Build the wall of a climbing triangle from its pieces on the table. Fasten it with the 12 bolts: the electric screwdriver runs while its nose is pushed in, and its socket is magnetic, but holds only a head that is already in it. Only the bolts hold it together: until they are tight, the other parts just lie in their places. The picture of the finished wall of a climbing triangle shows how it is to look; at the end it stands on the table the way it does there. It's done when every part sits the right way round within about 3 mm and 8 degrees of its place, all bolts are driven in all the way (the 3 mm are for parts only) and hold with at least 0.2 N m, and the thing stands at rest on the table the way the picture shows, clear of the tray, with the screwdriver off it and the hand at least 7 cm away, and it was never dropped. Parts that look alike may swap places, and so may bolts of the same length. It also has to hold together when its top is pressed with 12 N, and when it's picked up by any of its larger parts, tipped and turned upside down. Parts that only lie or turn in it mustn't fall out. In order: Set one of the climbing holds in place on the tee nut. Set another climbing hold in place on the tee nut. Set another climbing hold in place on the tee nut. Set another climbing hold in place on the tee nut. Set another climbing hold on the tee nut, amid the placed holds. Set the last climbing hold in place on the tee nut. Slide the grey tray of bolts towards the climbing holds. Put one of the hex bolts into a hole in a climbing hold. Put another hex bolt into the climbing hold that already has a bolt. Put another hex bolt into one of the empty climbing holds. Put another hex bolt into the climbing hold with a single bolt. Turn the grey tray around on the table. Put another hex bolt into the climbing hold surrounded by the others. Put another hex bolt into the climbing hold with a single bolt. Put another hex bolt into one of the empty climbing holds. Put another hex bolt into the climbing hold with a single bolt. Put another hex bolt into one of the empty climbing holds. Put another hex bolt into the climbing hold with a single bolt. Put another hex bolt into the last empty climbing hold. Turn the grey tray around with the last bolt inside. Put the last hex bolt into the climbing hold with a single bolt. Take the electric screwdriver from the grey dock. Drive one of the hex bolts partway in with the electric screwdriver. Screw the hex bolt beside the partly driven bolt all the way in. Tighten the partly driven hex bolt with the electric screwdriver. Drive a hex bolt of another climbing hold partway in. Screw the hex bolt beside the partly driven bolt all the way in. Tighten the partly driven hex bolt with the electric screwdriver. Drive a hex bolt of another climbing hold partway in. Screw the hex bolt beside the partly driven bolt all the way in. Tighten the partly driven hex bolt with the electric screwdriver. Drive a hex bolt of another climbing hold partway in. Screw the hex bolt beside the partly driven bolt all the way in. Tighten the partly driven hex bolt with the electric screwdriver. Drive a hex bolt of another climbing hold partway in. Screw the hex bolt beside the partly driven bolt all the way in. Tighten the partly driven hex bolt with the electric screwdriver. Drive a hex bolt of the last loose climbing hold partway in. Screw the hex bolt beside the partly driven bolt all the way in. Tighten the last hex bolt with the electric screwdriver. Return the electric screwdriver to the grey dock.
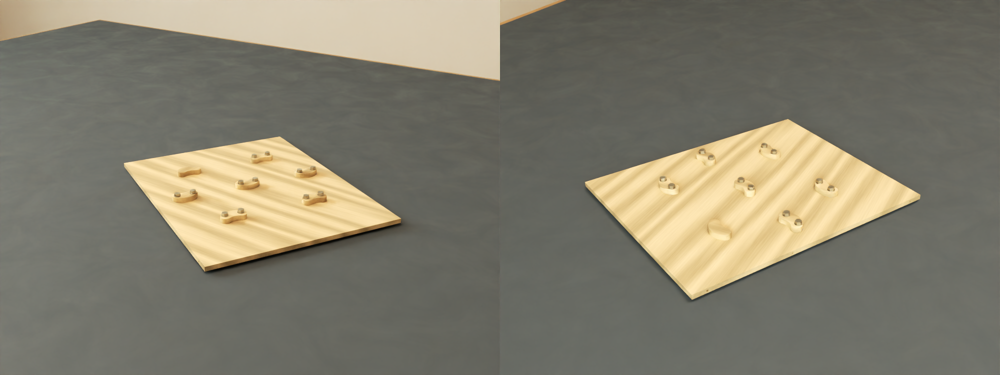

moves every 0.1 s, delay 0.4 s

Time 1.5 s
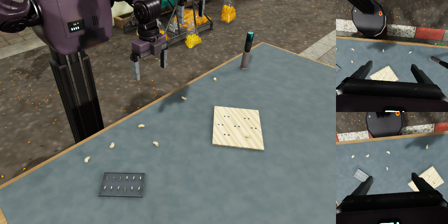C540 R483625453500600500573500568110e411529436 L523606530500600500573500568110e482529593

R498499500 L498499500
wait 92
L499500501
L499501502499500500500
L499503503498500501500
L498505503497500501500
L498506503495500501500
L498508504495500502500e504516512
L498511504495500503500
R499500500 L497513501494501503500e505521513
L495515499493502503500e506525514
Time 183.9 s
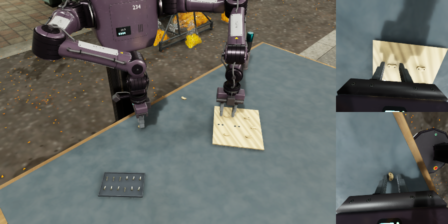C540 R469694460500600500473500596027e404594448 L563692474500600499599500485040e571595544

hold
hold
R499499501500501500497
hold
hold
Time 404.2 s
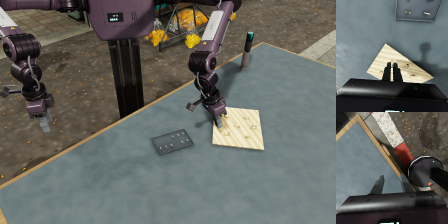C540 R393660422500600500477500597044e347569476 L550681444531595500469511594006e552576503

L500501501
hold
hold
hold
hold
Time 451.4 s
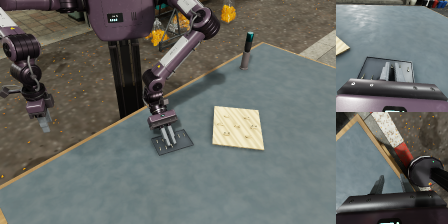C540 R392660422500600500477500597044e347569476 L502693430535557426409501458013e533595492

L501501501500500501506
L501500501500500500506
hold
hold
hold
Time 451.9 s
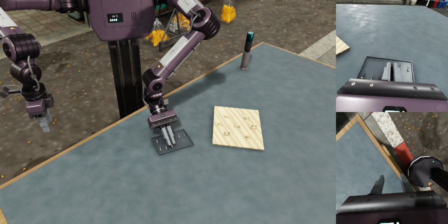C540 R392660422500600500477500597044e347569476 L502693430534557426409500458007e533595492

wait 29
L501500501500500500490
L501496501
L501489500
L502477499500500501500
L505468501501500502500
L512471504502498506500
L520480508503496512500
L528490511506493517500
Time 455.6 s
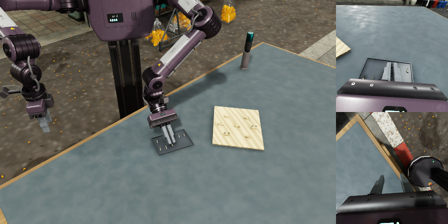C540 R392660422500600500477500597044e347569476 L502690430534557426409500458006e534594492

L533498514508492521500e546489538
L536501514508491523500
L537501513508490523500
L536500513509489521500
L536500514510489521500
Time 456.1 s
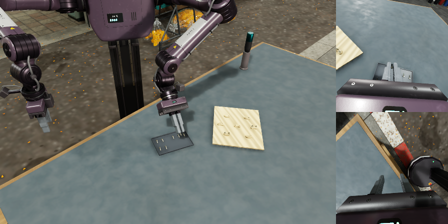C540 R392660422500600500477500597044e347569476 L512679433527569433414485450006e549583501

L537500515512488520500
L538502516512487519500e512498525
L537503516512487519500
L537503516513487519500
L536501516514487518500
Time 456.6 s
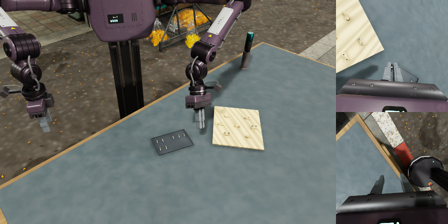C540 R392660422500600500477500597044e347570476 L532680440506586450438464430006e569582525

L535499514515487516500
L534500514516487515500
L535501514517487515500
L534499513516487514500
L530499512516488512500
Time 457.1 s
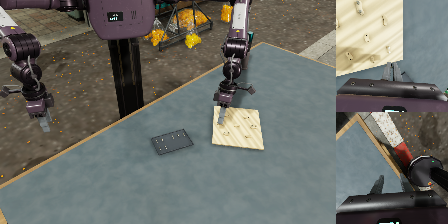C540 R393660422500600500477500597044e347568476 L555681449481595474475469408006e574582536

L525504511513490510500
L519509508510493507500
L511512506506496503500
L503511503e491508488
L500508503
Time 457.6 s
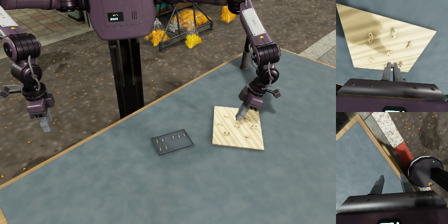C540 R393660422500600500477500597044e347568476 L572682456461592494502495400006e568585523

hold
hold
hold
hold
hold
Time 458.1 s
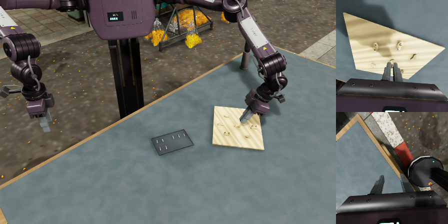C540 R393660422500600500477500597044e347568476 L575687457458591498506500400006e564588517

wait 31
L499500501
L498503500
L498505500
L499505501
L499504502
L499502502
L499501501
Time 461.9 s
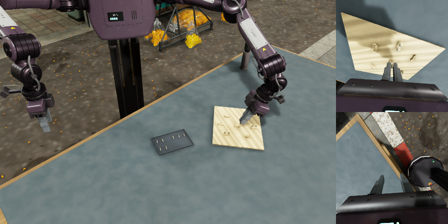C540 R393660422500600500477500597044e347568476 L575688457458591498506500400006e563590516

hold
hold
L499500502
hold
hold
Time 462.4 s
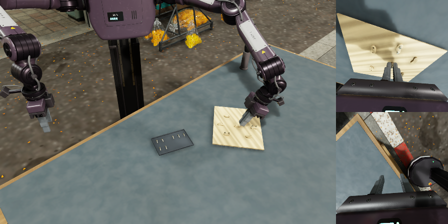C540 R393660422500600500477500597044e347568476 L575690457459591498506500400006e563591516

hold
hold
hold
hold
hold
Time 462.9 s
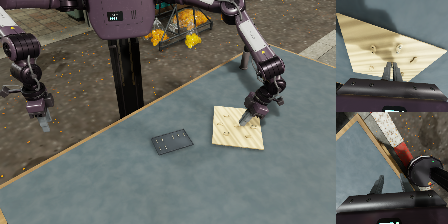C540 R393660422500600500477500597044e347568476 L575690457458591498506500400006e563591516

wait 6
L499498502
L499497502
L498496501
hold
L499499502
L499500503
L499501503
hold
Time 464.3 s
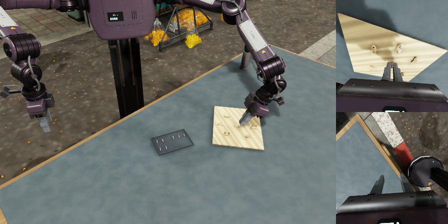C540 R393660422500600500477500597044e347568476 L575690457458591498506500400006e563590516

hold
hold
hold
hold
hold
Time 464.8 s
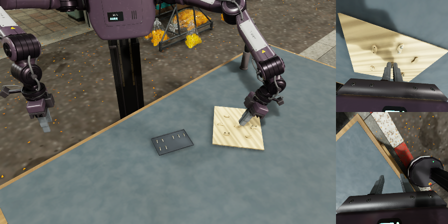C540 R393660422500600500477500597044e347568476 L575690457459591498506500400006e563590516

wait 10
L499497502
L499496502
hold
hold
L499500501
hold
L499501501
hold
hold
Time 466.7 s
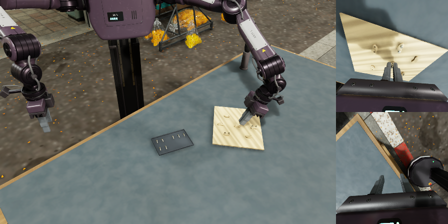C540 R393660422500600500477500597044e347568476 L575689457459591498506500400006e564590517

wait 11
L498498501
L498496501
hold
hold
L499500502
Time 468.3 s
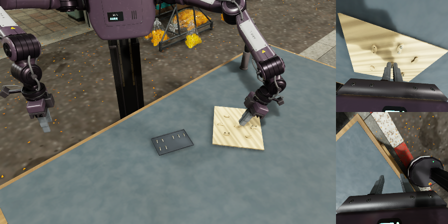C540 R393660422500600500477500597044e347568476 L575690457459591498506500400006e563590516

L499501502
hold
L499500501
L499500501
hold
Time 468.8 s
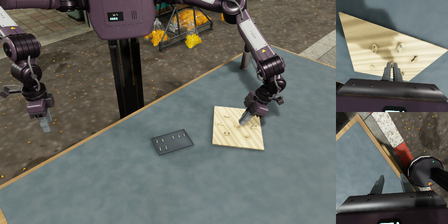C540 R393660422500600500477500597044e347568476 L575690457459591498506500400006e564590517

hold
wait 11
L499497502
L499496502
L499496501
hold
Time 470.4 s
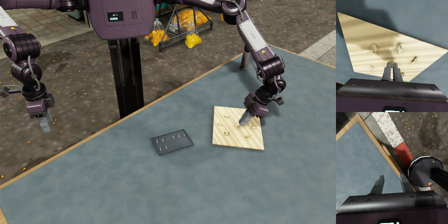C540 R393660422500600500477500597044e347568476 L575690457459591498506500400006e563590516

L499500501
hold
L499501502
hold
L499500501
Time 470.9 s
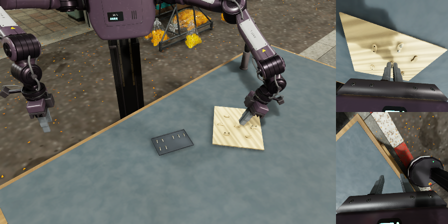C540 R393660422500600500477500597044e347568476 L575689457459591498506500400006e564590517

hold
hold
hold
L499499502
hold
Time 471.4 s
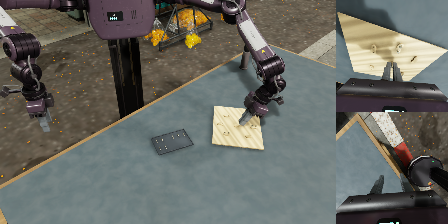C540 R393660422500600500477500597044e347568476 L575690457458591498506500400006e563590516

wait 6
L499497501
L499496501
L498496501
L498498502
L498500502
hold
L499501501
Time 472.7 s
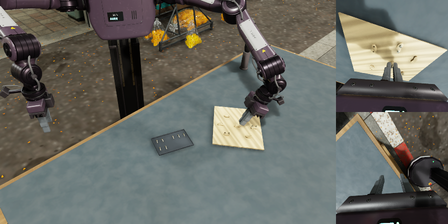C540 R393660422500600500477500597044e347568476 L575689457459591498506500400006e563590516

hold
L499500502
hold
hold
hold
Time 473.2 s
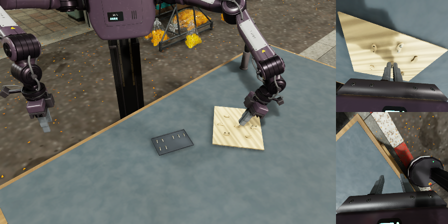C540 R393660422500600500477500597044e347568476 L575690457458591498506500400006e563590516

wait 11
L499497501
L499495501
L500496501
hold
L500500502
L500501502
L500501502
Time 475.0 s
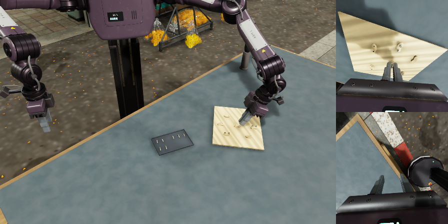C540 R393660422500600500477500597044e347568476 L575689457459591498506500400006e564590517

L499501502
hold
hold
hold
hold
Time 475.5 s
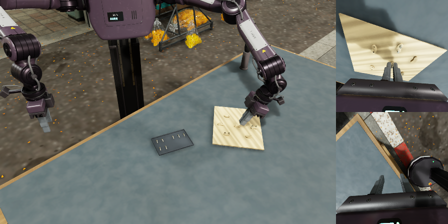C540 R393660422500600500477500597044e347568476 L575689457458591498506500400006e563590516

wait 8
L499498501
L500496501
L499496501
L498498500
hold
L498501501
hold
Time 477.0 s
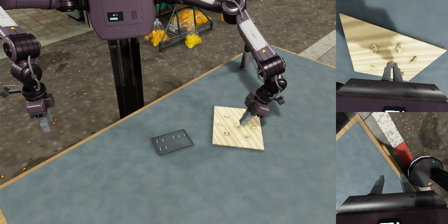C540 R393660422500600500477500597044e347568476 L575689457459591498506500400006e563590516

L498501501
hold
hold
hold
hold
